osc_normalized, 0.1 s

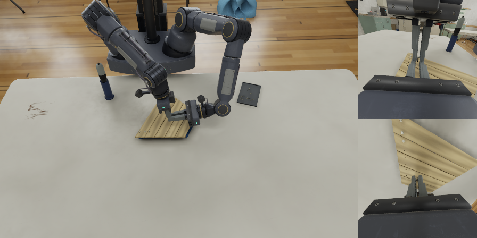R 522 101 110, -1 15 -99, -100 -9 0, 6. L 523 108 87, 8 -99 -15, -100 -9 0, 9. Base. Camera 1290 173 1011, -63 -2 -77, 1 100 -4

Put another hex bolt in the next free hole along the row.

[0.000, 0.000, 0.000, 0.000, 0.000, 0.000, 1.00, -0.002, 0.012, 0.000, 0.000, 0.000, 0.000, 0.83, 0.000, 0.000, 0.000]
